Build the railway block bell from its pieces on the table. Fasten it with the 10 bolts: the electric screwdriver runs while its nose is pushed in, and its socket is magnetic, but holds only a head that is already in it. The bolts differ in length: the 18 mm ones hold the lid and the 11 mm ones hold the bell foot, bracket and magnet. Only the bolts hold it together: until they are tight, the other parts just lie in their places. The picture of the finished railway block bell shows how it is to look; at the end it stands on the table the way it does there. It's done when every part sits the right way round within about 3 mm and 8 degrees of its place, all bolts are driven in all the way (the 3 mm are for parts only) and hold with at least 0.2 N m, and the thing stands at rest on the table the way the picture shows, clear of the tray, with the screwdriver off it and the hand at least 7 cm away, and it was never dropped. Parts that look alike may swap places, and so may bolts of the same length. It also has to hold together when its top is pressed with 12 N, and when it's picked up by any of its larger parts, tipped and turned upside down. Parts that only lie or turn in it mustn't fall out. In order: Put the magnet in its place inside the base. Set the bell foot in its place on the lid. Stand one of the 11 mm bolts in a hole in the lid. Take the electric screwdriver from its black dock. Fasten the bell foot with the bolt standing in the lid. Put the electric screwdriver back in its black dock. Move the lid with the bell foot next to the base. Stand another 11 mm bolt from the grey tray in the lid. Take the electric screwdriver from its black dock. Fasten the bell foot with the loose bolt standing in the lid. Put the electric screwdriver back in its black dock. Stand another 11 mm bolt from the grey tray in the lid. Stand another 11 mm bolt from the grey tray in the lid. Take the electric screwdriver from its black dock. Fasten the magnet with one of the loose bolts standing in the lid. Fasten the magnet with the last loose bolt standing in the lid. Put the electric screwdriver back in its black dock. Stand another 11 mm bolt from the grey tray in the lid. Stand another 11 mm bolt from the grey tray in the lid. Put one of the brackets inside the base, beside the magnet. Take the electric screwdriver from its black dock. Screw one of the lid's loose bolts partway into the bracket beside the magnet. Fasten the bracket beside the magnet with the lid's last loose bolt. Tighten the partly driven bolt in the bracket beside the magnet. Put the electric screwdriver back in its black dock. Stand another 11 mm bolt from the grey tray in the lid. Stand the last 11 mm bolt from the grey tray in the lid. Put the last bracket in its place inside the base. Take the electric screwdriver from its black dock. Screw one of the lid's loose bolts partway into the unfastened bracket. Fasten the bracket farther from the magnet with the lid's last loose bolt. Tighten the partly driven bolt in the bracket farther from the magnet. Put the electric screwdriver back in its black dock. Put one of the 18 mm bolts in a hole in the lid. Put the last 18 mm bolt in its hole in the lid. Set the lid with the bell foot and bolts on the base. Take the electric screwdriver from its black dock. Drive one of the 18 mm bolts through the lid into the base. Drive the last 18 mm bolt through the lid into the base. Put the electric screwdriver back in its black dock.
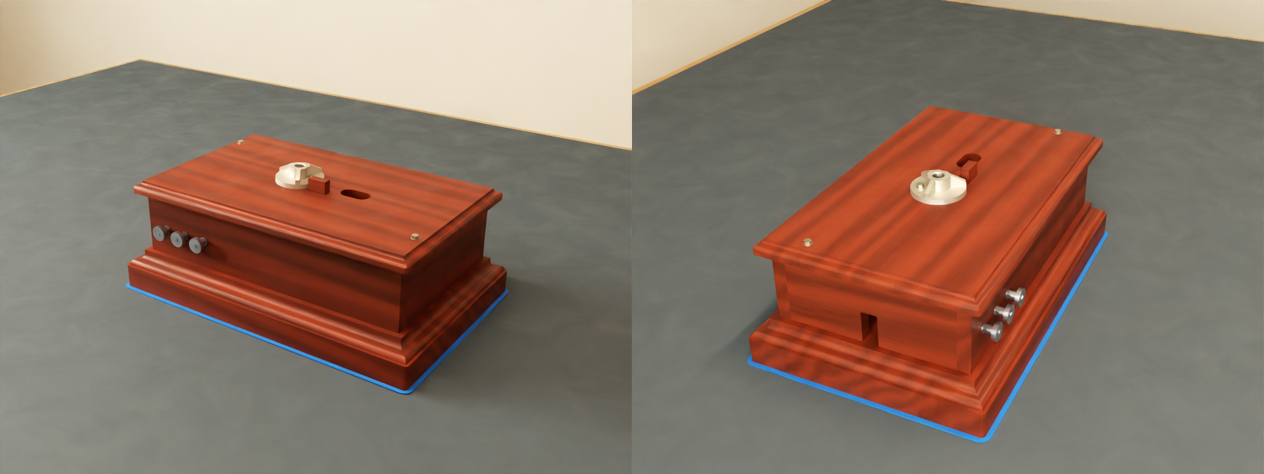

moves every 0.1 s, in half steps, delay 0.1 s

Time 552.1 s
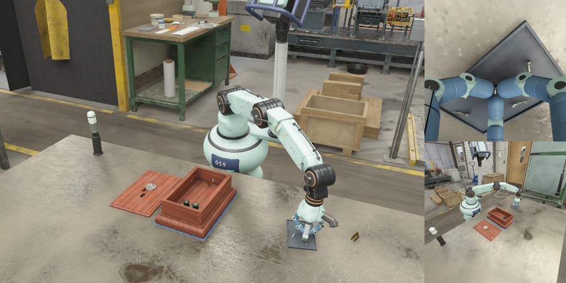C527 R586723512495600506402497483007t500489633i510505632m490506632e557638587

hold
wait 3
R500504500
R500510500
R500512500
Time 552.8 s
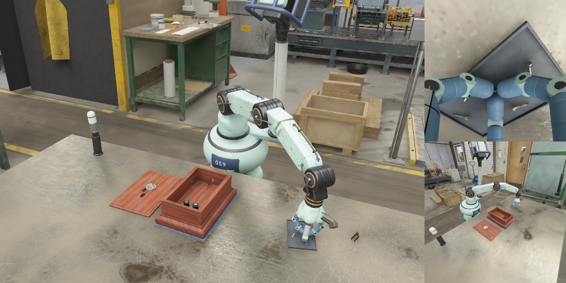C527 R586724512496600505402497483006t500489633i510505632m491506632e557638586

R500514500
hold
Rm498501504
Ri500500501
Rt500502501i498500501
Ri496498500m501499503
Rt500499500i496498500
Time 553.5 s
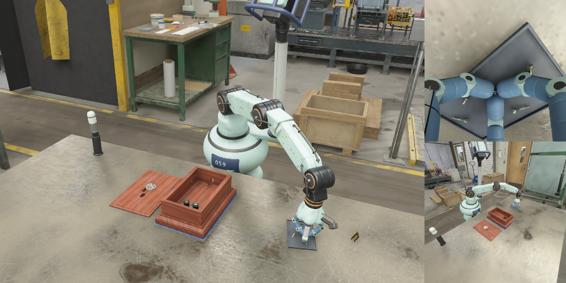C527 R586724512496600505402497483004t500490633i509505633m492505630e557639586

Rt500499500i500499500m502499503
Ri501500500m502499503
hold
Rm501499503
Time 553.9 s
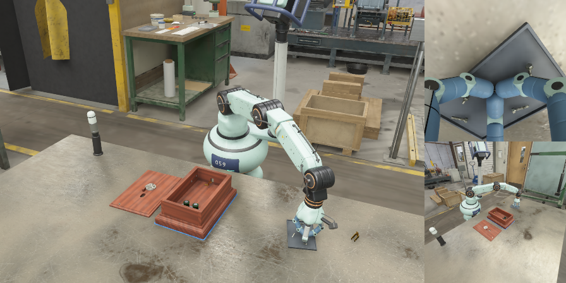C527 R586724512496600505402497483002t500489633i509505633m495503630e557639586

Rt500503498i495498497m500500501
Rt500504497i494497496m501500500
hold
Rt500503498i495498497
Rt500503499
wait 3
R501504502
R499492503
R490478503m502499500
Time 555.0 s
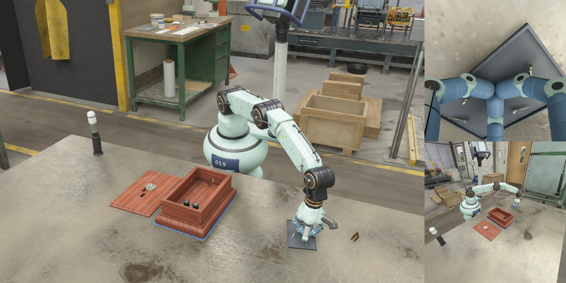C527 R586724512496600505402497483001t500490632i508505632m495503630e557638587

R467464501497504499500i495497497
R441460503492506497500t500503498i494496496m503498498
R421460504491508496500m504498498
R411464507491510496500t500504498i493496495m505497497
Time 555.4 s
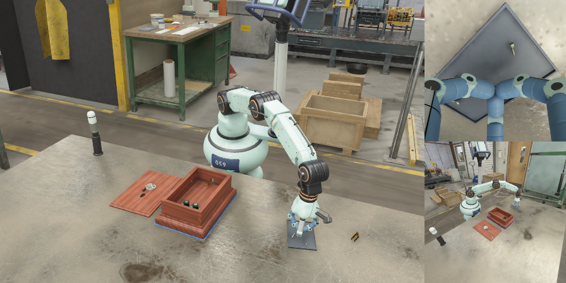C527 R577717513497600502401497486000t500490632i508505632m495503631e548623589

R407468507491510496500t500505497i492495494m505497496
R408470508491508496500i492495493m506497495
R406470509491510496500i491494492m507497495
R410470507491510496500t500506496i490494492
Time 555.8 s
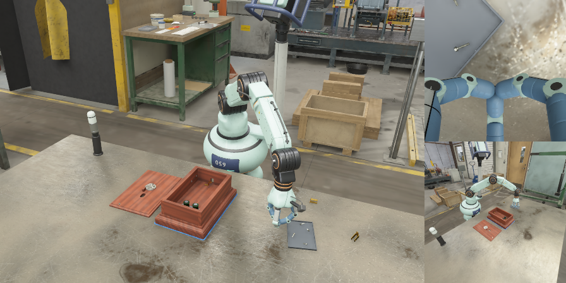C527 R557710514501600494400500493000t500490632i508504633m495503630e535608595

R411472505489510496500i489494491m508496494
R409474506489510496500t500507495m509496493
R408474508490510494500i488493490
R408472508490510494500t500508494i487493489m510495492
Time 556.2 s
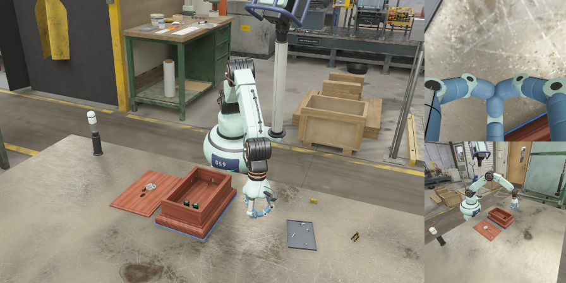C527 R534703516505599485400505502000t500491632i508504633m495503630e525599601

R406474509491510496500i487492488
R402474509491510496500t500509494i486492488m511495491
R402474509492510493500t500509493i486492487m512494490
R407476507492510493500t500510493i485491486
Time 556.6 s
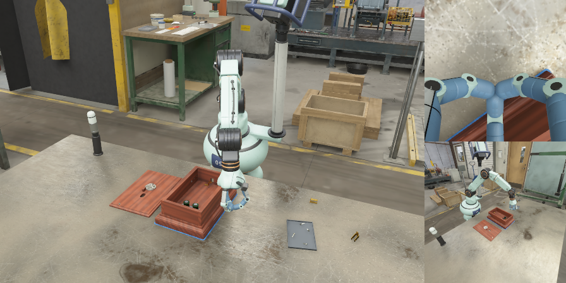C527 R516698517507597478401509508000t500491632i508504633m495502630e515593607

R415482505493508495500m513494489
R427486501494506496500
R440490501495506498500
R454494503496504497500i484491485
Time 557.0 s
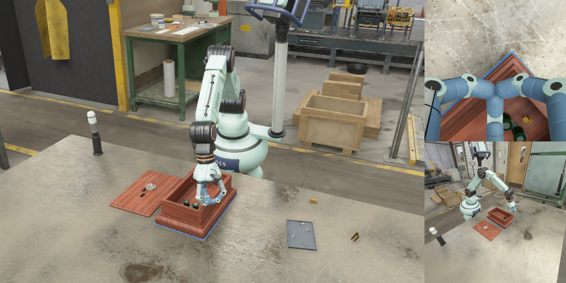C527 R498694518510596473402514513000t500491633i508504633m495502630e508592610

R470502504496504497500
R483508502
R494506501
hold
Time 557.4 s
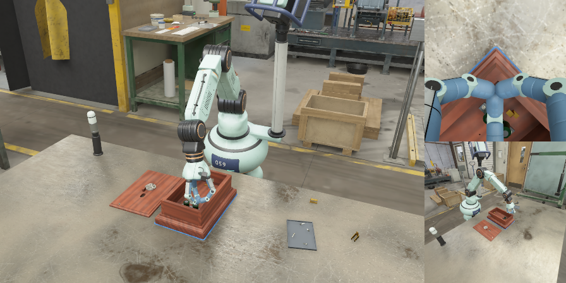C527 R492694519511595470402516515000t500491633i508504632m495502630e506592610

hold
hold
Rm513495489
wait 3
R501506497499500498500t500509493i487493489m510495492
R502514495t500508494i488494491m509496494
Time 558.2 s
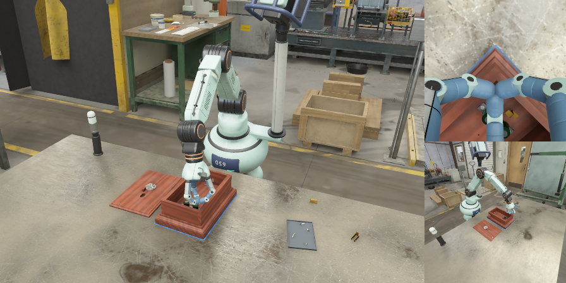C527 R492695519511595470402516515000t500491632i508504632m495502630e506593610

R501518493497500499500t500507495i489494492m507496495
R500518491t500506495i490495492m507497495
R499516494i491495493m506497496
R499514498t500505496
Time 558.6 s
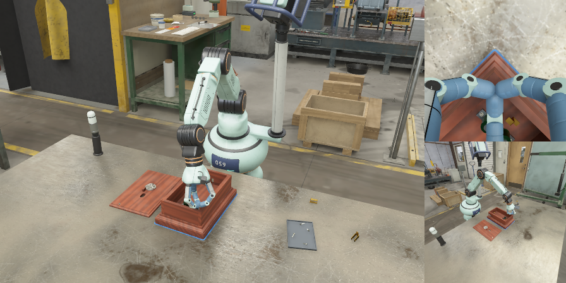C527 R492698517512594469403517515000t500491633i508504633m495502630e506595608

R500508500i492496494m505498496
R500504500
Rt500503498i496498497m503499498
R500502500t500500501i500499500m501500500
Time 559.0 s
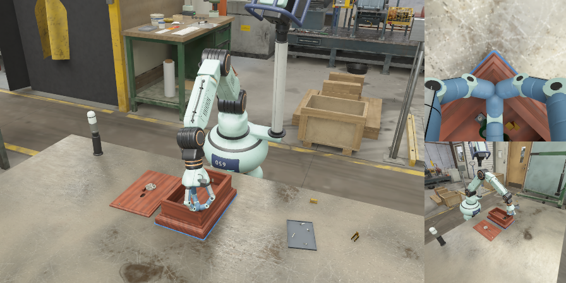C527 R492700517512594469403517515000t500491633i508504633m495502630e505595608

Rt500498500i502501500m498501500
Rt500497500i502501500
hold
Rt500499500m497502501
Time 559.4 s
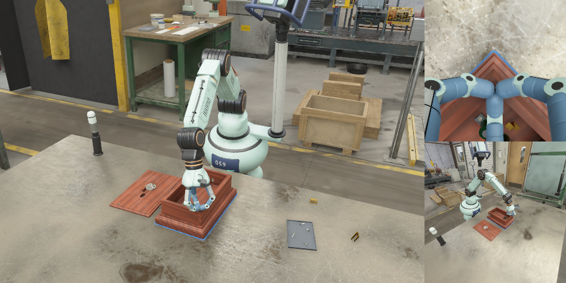C527 R492700517512594469403517515003t500489633i509505633m494503630e505595608

Rm497502502
Rt500501500
R499500503m498502502
hold
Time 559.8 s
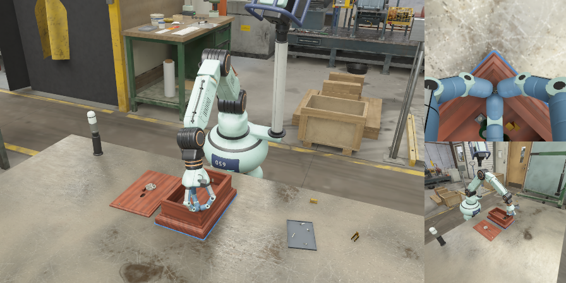C527 R492700517512594469403517515006t500488633i510505633m491504631e505595608

R499500503
hold
hold
hold
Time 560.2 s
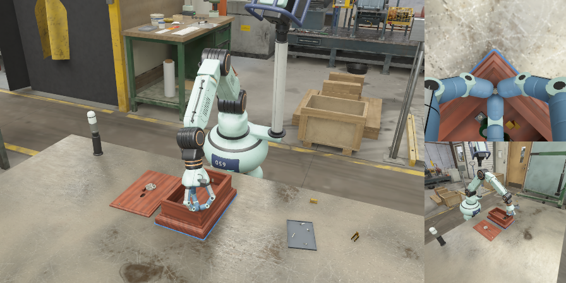C527 R492700517512594469403517515007t500489633i510505633m490506633e505595608

R498500501
R499500503
hold
hold
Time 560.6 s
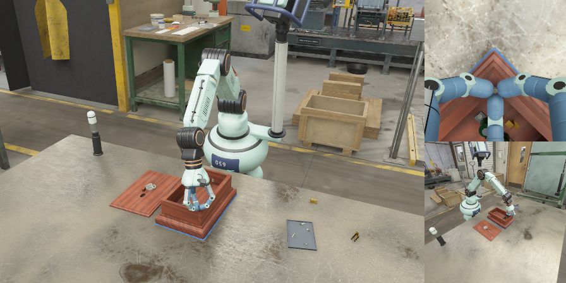C527 R492700518512594469403517515007t500489633i510505633m490506633e505595608

R500502500
hold
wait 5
R498502501
hold
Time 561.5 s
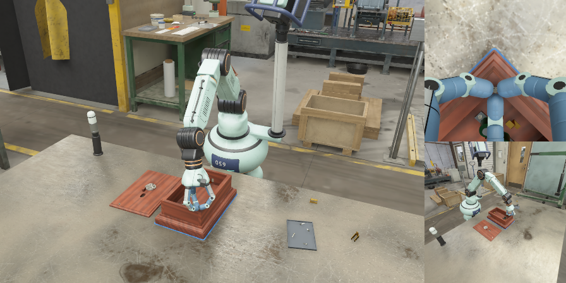C527 R492700518512594469403517515007t500489633i510505633m490506633e505595608

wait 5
R500502500
R500504500
hold
hold
hold
hold
Rt500499500
Rt500501500i499500500m501499500
Rt500505500i495498500m504497500
hold
Rm505497499
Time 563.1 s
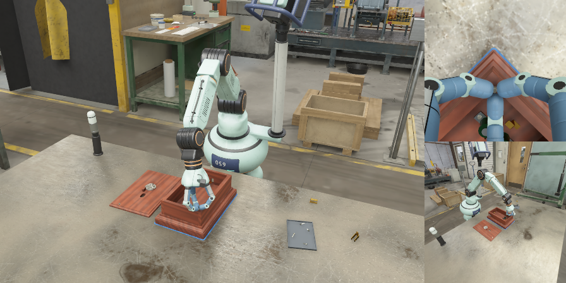C527 R492701518512594469403517515002t500491632i508504632m492504633e505595608

Rt500500499i499500500m501499499
Rt500502498i497498497m504498496
Rt500503497i495498496m506497495
hold
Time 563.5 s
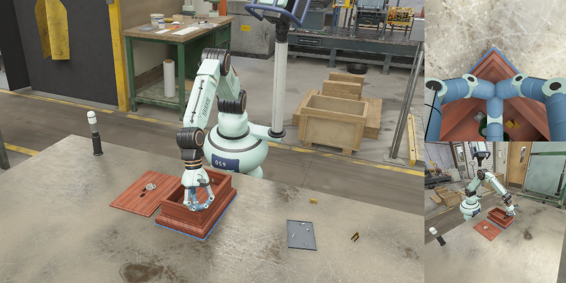C527 R492701518512594469403517515001t500492632i508504632m493504633e505595608

Rt500504498i494497496
Rm506497496
Rt500505497i493497495m507497495
Ri493496495
hold
R502500499
R500492500
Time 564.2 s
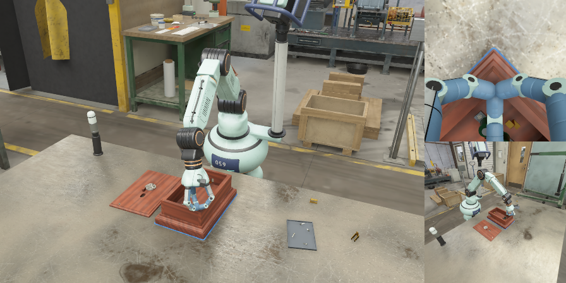C527 R492701518512594469403517515000t500492632i507504632m493504633e505595608

R500480500m507496495
R500468500
R496462518
R484460548500502500500
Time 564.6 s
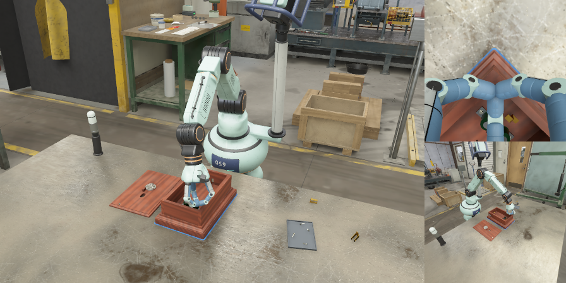C527 R491694519512594469403517515000t500492632i507504632m493504633e506591611

R475466575
R473476588
R469488590502502499500
R465494591
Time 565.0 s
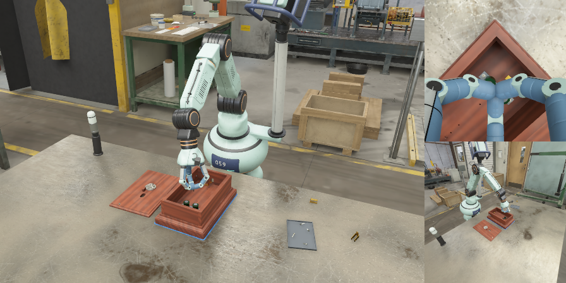C527 R485689538511594468403517516000t500492632i507504632m493504633e506581624

R464496592502502499500
R466496593
R469500594503502501500
R469506594503504501500
